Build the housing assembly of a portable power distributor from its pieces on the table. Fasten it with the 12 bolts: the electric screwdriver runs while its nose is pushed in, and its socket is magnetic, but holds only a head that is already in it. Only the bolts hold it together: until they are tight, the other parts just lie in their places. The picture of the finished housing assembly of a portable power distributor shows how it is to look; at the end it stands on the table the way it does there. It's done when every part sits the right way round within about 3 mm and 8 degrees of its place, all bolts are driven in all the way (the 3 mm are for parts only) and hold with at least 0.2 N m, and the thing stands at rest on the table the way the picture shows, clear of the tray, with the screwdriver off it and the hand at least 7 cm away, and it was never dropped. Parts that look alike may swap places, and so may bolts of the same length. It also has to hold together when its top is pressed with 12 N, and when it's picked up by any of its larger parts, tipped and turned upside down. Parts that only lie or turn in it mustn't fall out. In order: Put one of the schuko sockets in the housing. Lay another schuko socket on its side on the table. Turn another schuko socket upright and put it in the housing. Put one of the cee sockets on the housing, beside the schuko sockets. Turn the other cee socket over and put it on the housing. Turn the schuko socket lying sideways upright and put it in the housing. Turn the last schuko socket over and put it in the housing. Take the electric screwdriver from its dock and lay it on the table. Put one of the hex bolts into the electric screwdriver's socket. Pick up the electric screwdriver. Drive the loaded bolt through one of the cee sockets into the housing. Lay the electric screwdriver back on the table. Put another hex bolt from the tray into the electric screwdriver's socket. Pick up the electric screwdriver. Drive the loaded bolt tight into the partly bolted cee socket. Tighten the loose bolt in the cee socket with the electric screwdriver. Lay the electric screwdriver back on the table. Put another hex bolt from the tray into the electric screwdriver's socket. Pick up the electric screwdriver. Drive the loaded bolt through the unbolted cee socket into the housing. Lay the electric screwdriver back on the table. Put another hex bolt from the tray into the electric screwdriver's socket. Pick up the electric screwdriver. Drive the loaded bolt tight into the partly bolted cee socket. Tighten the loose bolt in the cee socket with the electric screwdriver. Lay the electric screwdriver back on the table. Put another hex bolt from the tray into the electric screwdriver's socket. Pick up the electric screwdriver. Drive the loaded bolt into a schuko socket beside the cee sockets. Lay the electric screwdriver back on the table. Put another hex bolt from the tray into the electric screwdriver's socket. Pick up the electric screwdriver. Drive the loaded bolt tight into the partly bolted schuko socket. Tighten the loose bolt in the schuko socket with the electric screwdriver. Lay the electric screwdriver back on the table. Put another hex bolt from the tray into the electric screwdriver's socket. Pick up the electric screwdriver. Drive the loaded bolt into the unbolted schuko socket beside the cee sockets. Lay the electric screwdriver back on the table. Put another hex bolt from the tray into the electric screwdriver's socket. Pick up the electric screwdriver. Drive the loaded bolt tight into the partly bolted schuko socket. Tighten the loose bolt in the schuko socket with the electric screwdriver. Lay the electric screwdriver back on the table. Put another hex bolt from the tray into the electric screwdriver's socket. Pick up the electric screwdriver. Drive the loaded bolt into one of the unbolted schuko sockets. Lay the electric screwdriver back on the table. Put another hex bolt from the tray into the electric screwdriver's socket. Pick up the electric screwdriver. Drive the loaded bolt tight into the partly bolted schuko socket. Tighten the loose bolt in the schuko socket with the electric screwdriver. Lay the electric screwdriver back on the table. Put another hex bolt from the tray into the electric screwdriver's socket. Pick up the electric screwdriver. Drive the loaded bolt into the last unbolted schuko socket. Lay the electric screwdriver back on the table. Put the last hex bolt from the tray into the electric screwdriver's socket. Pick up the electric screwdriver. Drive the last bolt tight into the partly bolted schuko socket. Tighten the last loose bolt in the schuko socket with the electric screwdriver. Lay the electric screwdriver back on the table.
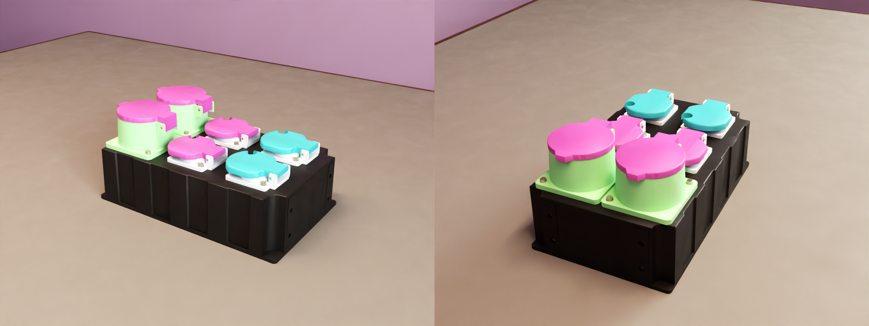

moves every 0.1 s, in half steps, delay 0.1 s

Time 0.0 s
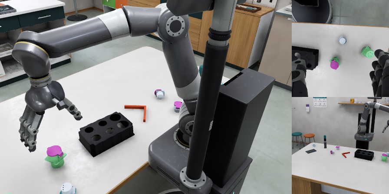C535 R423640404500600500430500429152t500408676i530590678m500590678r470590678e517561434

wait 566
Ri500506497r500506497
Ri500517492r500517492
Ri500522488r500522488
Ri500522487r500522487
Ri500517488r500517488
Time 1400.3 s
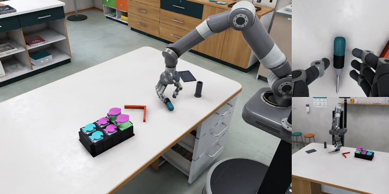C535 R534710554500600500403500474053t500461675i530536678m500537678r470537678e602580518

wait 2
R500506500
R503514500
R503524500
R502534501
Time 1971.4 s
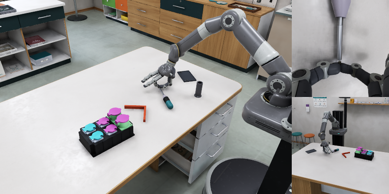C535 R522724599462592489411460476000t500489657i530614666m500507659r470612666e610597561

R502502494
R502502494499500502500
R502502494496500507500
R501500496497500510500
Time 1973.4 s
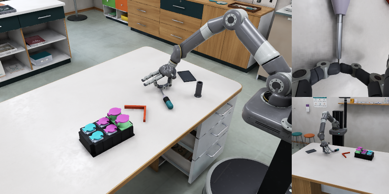C535 R522724599455588487415453477000t500489657i530617664m500506659r470612667e614598566

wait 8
Rm500499499r500501499
Rt500498500i500503497m500503500r500505496
Rt500495501i500505495m500507501r500510492
Rt500494501i500505496m500508501r500511491
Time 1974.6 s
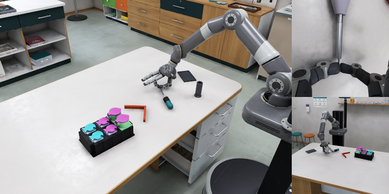C535 R522725599455588487415453477000t500487657i530617663m500509660r470617663e614598566

hold
Rm500503500
Ri500505496
Ri500504496
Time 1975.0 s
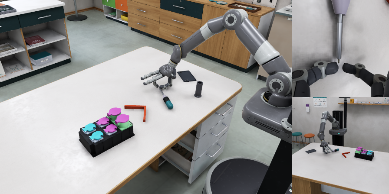C535 R522725599455588487415453477008t500483658i530621660m500515660r470624657e614598566

R500500503
R500500506
R498496509
R497488510
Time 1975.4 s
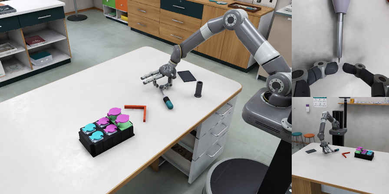C535 R522725600455588487415453477009t500483658i530625657m500515660r470624657e614599566

R496474507
R499456504
R499452502
R500462500
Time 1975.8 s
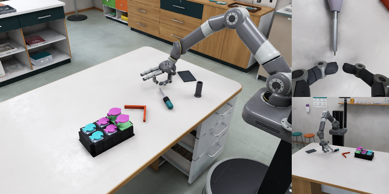C535 R521717602455588487415453477009t500483658i530625657m500515660r470624657e614596564

R500476500
hold
hold
hold
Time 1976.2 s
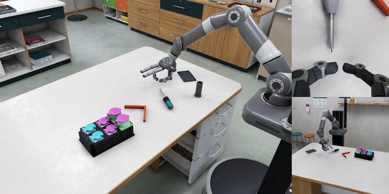C535 R521713602455588487415453477009t500483658i530625657m500515660r470624657e615593562

hold
hold
hold
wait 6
Rt500496504i500498502m500504504r500498502
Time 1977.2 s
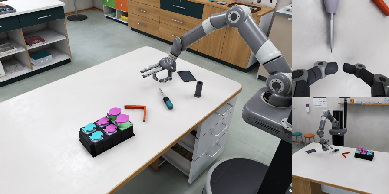C535 R521713602455588487415453477009t500483658i530625657m500515660r470624657e615593563

Rt500479516i500489509m500521515r500490508
Rt500454522i500477516m500549521r500478516
Rt500437515i500472518m500564513r500473517
Rt500446504i500476513r500476513
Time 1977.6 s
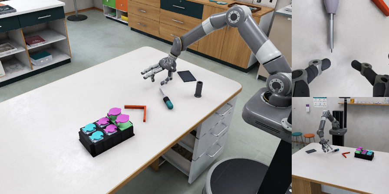C535 R521713602455588487415453477071t500455678i530609668m500549680r470610668e615593563

R500498500
Rt500482495m500513497
Rt500492497
Rt500495498
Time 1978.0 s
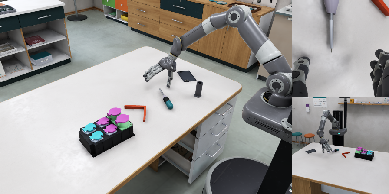C535 R521713602455588487415453477152t500410677i530591678m500588679r470591678e615593562

Rt500498499
hold
hold
R500498497t500508500i500491500m500492500r500491500
R504494493501500498500t500512500i500488500m500488500r500487500
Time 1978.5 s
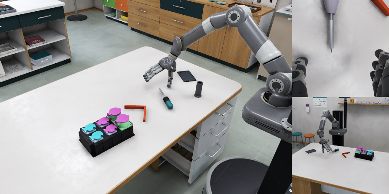C535 R521713602455588487415453477152t500408676i530590678m500590678r470591678e615593562

R507488480502500494500t500511500i500489500m500489500r500488500
R511486462505500488500t500509499i500489499m500490499r500489499
R513484443504500483500t500507500i500489500m500490500r500488500
R519484427505500478500t500507500i500489500m500489500r500488500
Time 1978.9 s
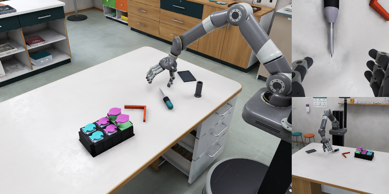C535 R523711596460591489412458476129t500422676i530574678m500574678r470573678e615590558

R523490420506500474500t500507500i500488500m500489500r500487500
R525498414509500471500t500507499i500488500m500489500r500488500
R524504413509498471500t500508499i500488500m500489500r500488500
R519504412509498471500t500508499i500488500m500489500r500488500
